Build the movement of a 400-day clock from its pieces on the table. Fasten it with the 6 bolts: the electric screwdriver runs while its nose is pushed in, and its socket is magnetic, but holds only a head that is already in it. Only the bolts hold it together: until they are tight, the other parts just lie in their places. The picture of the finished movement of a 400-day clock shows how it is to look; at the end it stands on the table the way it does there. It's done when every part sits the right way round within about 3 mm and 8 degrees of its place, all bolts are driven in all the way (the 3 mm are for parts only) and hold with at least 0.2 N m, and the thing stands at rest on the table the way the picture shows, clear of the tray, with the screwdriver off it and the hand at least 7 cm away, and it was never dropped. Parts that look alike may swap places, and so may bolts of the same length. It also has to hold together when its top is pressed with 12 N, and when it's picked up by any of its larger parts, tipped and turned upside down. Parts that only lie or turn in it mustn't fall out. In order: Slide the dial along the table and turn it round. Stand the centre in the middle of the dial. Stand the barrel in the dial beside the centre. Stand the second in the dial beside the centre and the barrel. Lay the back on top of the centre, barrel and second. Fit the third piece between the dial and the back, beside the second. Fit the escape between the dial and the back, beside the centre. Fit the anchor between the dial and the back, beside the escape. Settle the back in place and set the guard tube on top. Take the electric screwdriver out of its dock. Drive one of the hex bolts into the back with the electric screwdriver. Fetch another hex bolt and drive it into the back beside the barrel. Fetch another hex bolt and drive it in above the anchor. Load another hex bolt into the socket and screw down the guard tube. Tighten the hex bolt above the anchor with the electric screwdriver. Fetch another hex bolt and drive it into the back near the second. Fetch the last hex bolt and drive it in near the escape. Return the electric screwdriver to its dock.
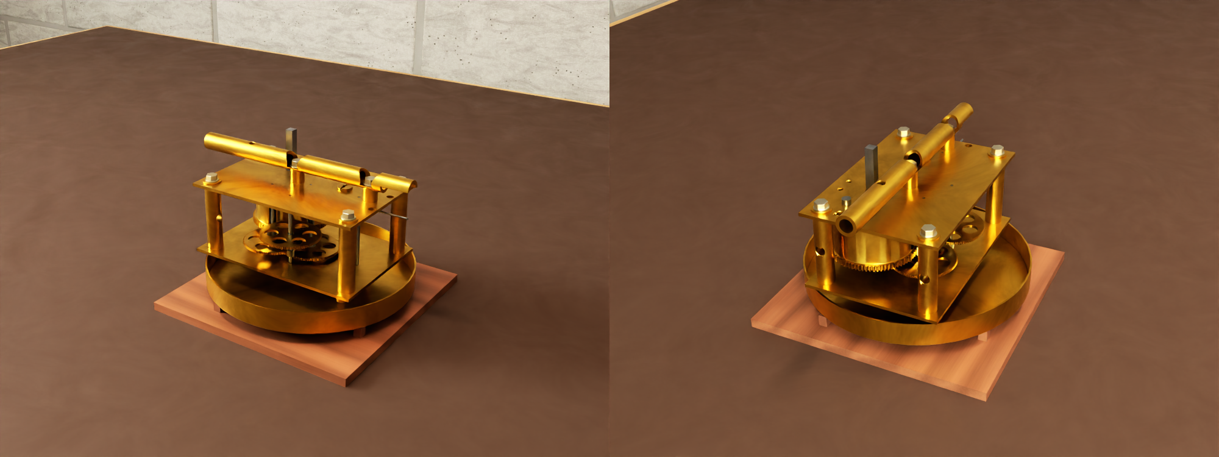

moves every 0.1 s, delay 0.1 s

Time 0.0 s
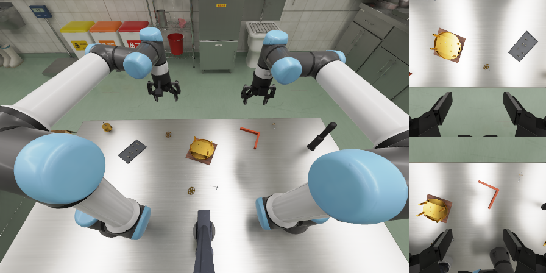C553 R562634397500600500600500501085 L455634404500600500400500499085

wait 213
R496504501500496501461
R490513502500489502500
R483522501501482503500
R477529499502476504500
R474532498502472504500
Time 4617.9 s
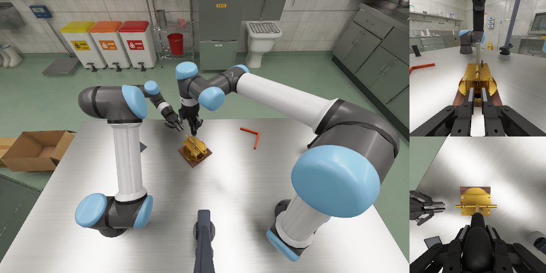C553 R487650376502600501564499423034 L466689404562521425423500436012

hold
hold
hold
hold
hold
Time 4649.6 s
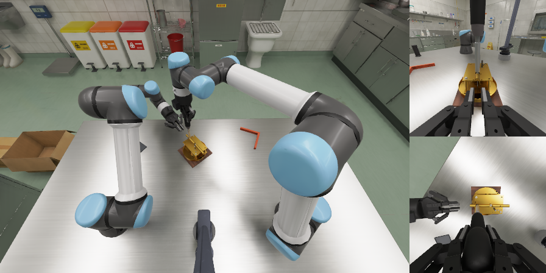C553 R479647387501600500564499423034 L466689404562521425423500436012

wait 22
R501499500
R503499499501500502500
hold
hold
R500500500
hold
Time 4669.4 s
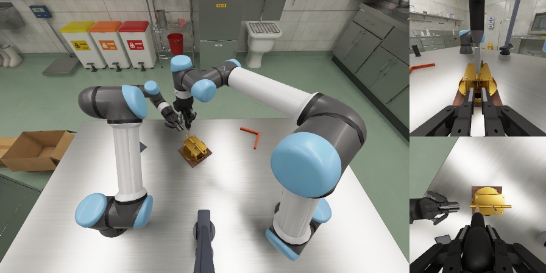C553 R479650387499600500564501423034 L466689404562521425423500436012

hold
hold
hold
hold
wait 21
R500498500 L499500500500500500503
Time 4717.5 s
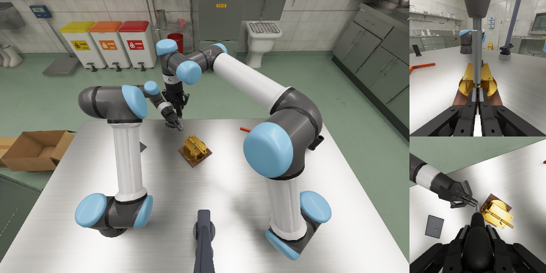C553 R468642401501600501596500471034 L466689404563521425423500436003

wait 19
R500499499500501501500
R500499498501501501500
hold
hold
hold
hold
hold
hold
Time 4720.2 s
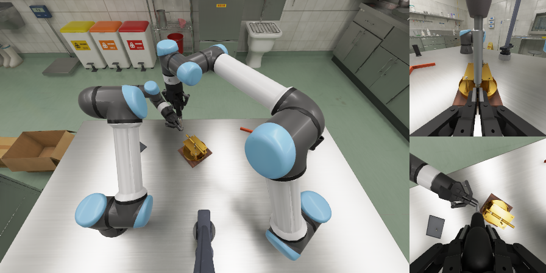C553 R468642401500600502595501470034 L466689404563521425423500436003

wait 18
R500500500
R500501500
R500501500
R500501500
R500501500
R500501500
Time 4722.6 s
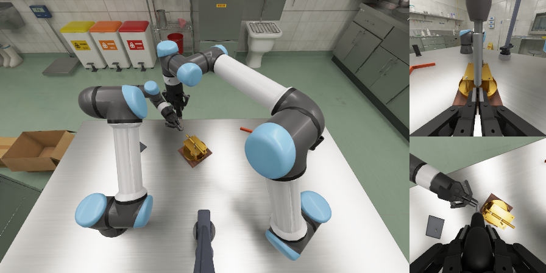C553 R468643401500600502595501470034 L466689404563521425423500436003

hold
R500501500
hold
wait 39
R500500500500506500500
R500500500500514500500
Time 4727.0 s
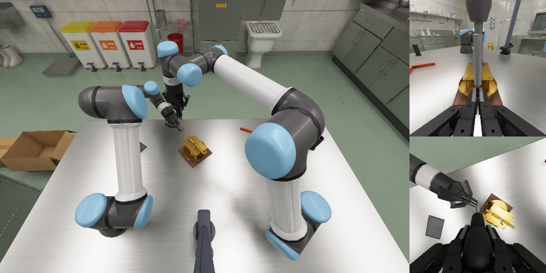C553 R468643401500600502595501469034 L466689404563521425423500436003

R499500501500518500500 L500499500
R499500501500518500500
R499501500500518500500
R500501500501516500500
R500501500501507500500
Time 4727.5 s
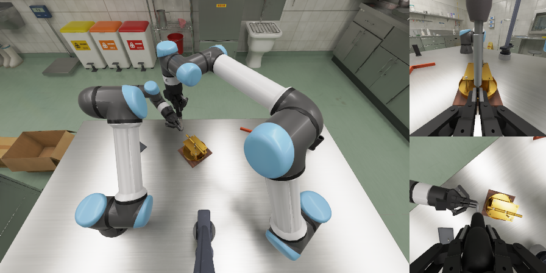C553 R467643401500600501580501440034 L466689404563522425423500436003

R500500500500498500500
R500500500500501500500
R500500500500511501500
R500501500500517501500
R500500500500518500500
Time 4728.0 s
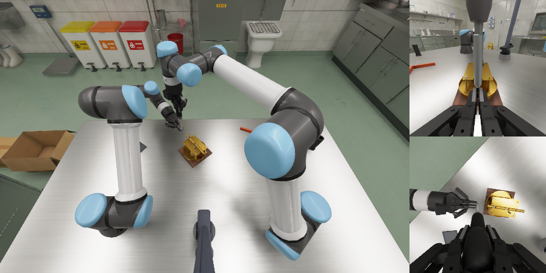C553 R467643401500600501572501430034 L466689404563521425423500436003

R499500500
R499500501500501500500
hold
R500499500
hold
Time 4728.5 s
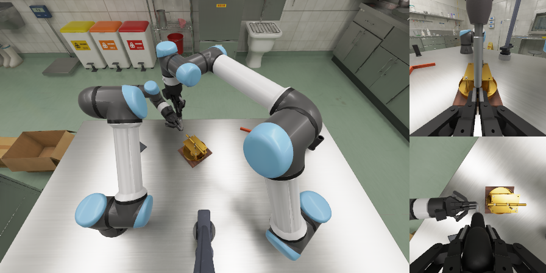C553 R467644401500600501563501423034 L466689404563521425423500436003

hold
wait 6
L500500500500500500514
L500500500500500500506
hold
hold
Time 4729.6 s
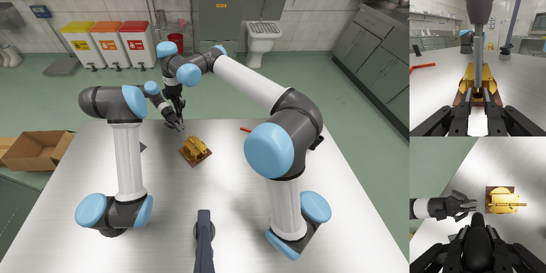C553 R467644401500600501564501423034 L466689404563521425423500436020

hold
hold
hold
hold
hold
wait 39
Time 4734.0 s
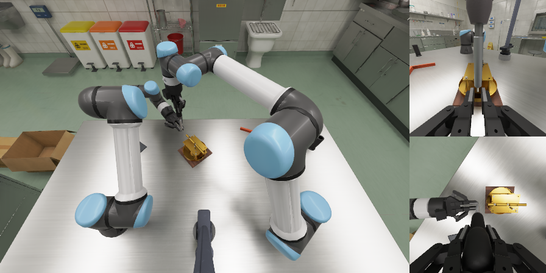C553 R467644401500600501564501423034 L466689404563521425423500436012

hold
hold
hold
hold
hold
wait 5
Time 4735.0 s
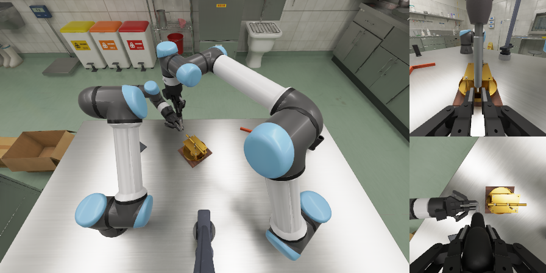C553 R467644401500600501564501423034 L466689404563521425423500436012

hold
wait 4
R500498500
R501491499
R504483496
R514484489
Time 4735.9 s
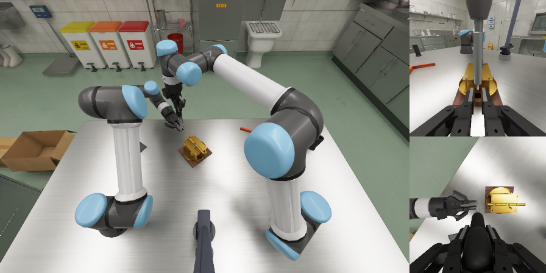C553 R467642401500600501564501423034 L466689404563521425423500436012

R524492482
R529497478
R529499476 L500500500
R529498476
R531498476
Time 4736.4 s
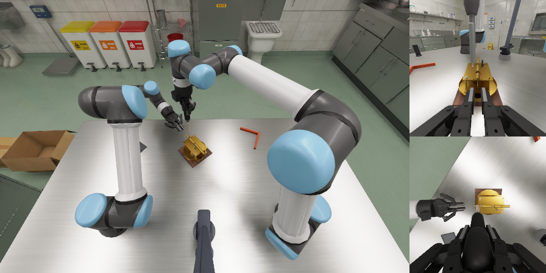C553 R481639390500600501564501423034 L466689404563521425423500436012

R530498476
R529498476499499500500
R529498475
R529499476499500499500
R523506481
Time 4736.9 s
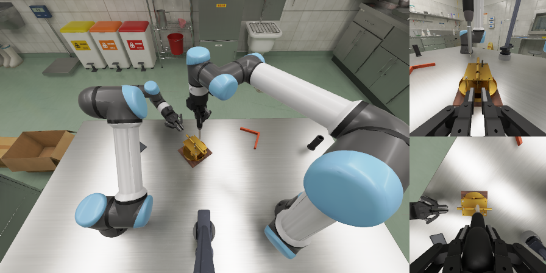C553 R497638377499600501564501423034 L466689404563521425423500436012

R513513489
R506516495
R501514499
R500508500
hold
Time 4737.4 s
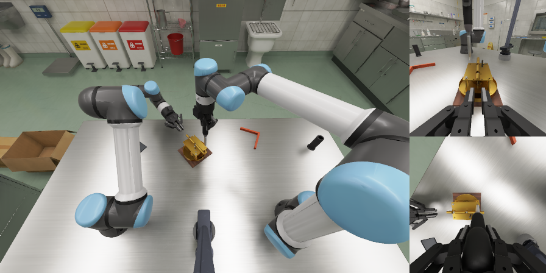C553 R502645372500600500564500423034 L466689404563521425423500436012

R500499500
L500500500
hold
hold
hold
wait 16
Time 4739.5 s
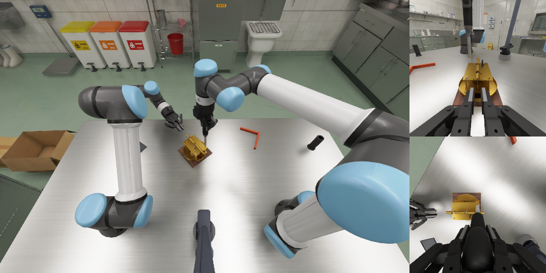C553 R502646372500600500564500423034 L466689404563521425423500436012

hold
hold
hold
hold
hold
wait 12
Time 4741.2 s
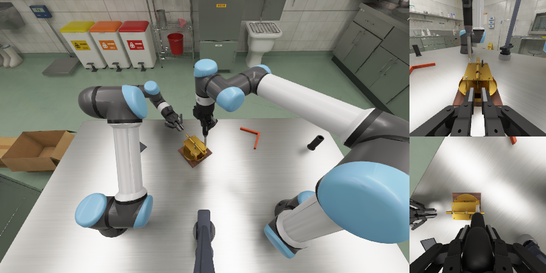C553 R502646372500600500564500423034 L466689404563521425423500436012

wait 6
R500502500
R501507501499500501500
R501509501
hold
hold
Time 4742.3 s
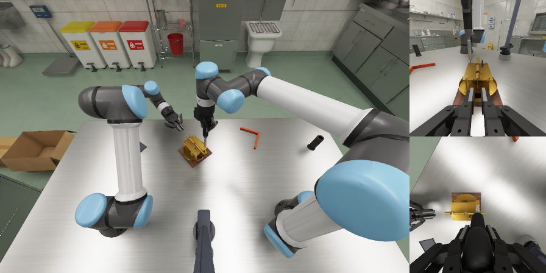C553 R502649373499600499564500423034 L466689404563521425423500436012

hold
hold
hold
hold
hold
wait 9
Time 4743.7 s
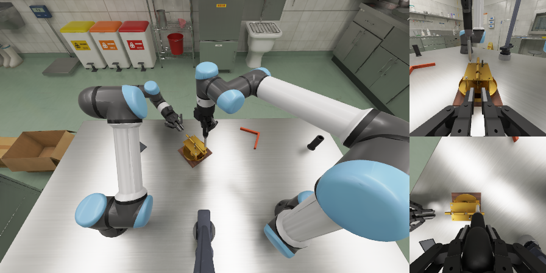C553 R502649373499600500564500423034 L466689404563521425423500436012

hold
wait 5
R500500500
R500501500
R501502500
R501503500
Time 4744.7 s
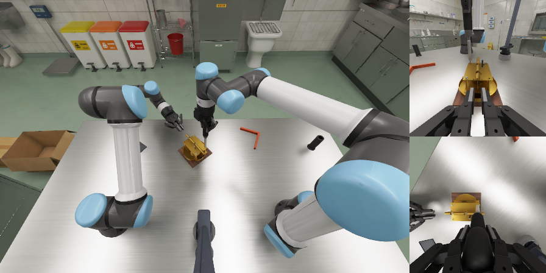C553 R502649373499600500564500423034 L466689404563521425423500436012

R500505500
R500506500
R500506500
R500506500
hold
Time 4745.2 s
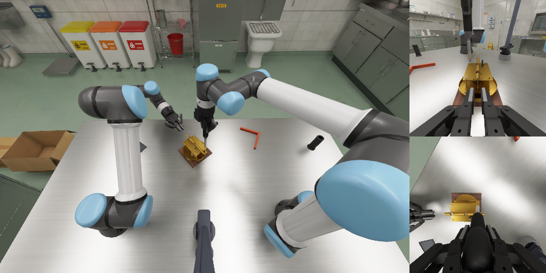C553 R503650373499600500564501423034 L466689404563521425423500436012

hold
hold
hold
hold
hold
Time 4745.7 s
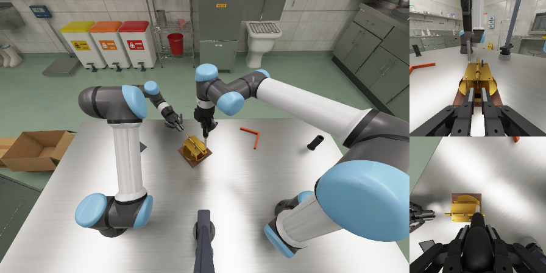C553 R503650373500600501564501423034 L466689404563521425423500436012

hold
hold
hold
hold
hold
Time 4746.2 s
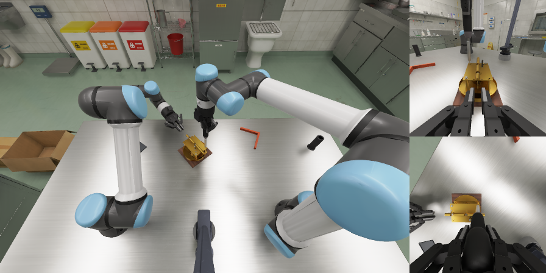C553 R503650373500600501564501423034 L466689404563521425423500436012

hold
hold
hold
hold
hold
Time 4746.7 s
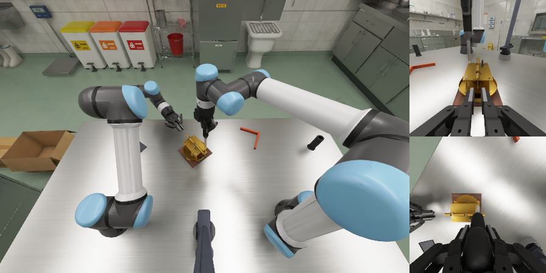C553 R503650373500600501564501423034 L466689404563521425423500436012

hold
hold
hold
hold
hold
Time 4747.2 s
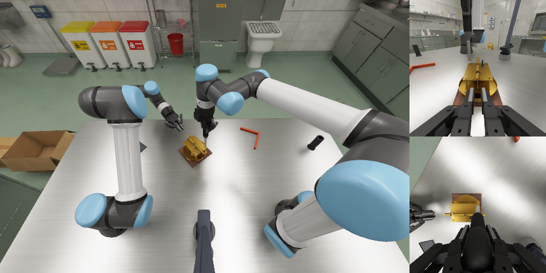C553 R503650373500600501564501423034 L466689404563521425423500436012

hold
hold
R500504499
R500502499
R499498500
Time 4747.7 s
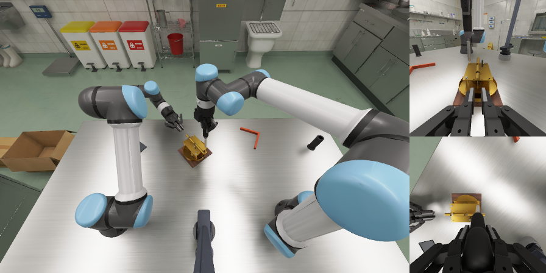C553 R503650373500600501564501423034 L466689404563521425423500436012

R499496500
R500495499
R501492500
R500492500
hold
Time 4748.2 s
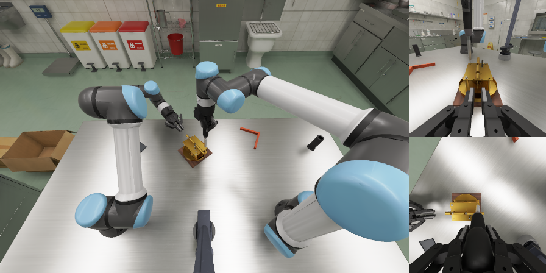C553 R503648373499600500564500423034 L466689404563521425423500436012

R500498500
hold
hold
hold
hold
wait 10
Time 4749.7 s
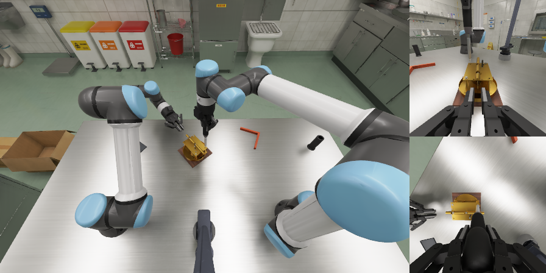C553 R503647373499600500564500423034 L466689404563521425423500436012

hold
hold
hold
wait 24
R500500500
R500504500
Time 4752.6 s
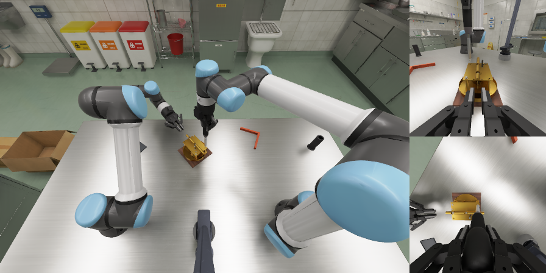C553 R503647373499600500564500423034 L466689404563521425423500436012

R500506501500500501500
hold
hold
hold
hold
hold
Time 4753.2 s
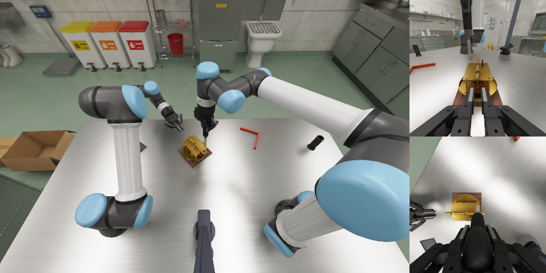C553 R503649373498600500564501423034 L466689404563521425423500436012

hold
hold
hold
hold
hold
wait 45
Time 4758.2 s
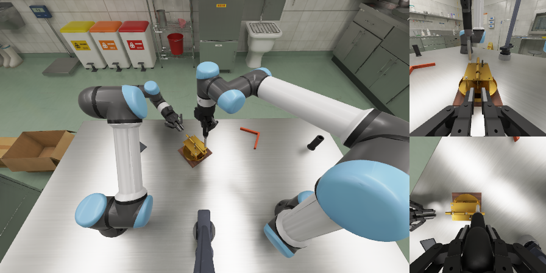C553 R503649373498600500564501423034 L466689404563521425423500436012

hold
hold
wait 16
R500500499
hold
hold
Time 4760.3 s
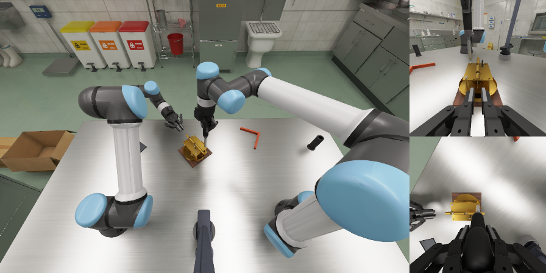C553 R503649373499600499564501423034 L466689404563521425423500436012

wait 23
R500500500
R500502500
R500503500
R500503500
R500504500
R500505500
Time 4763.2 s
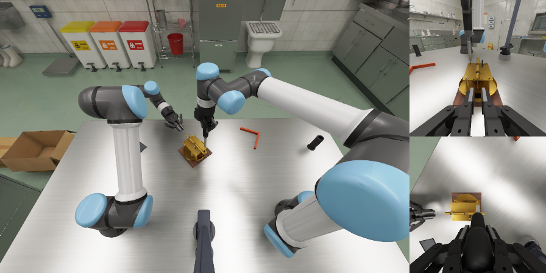C553 R503649373499600500564501423034 L466689404563521425423500436012

R500506500
hold
R500505500
hold
hold
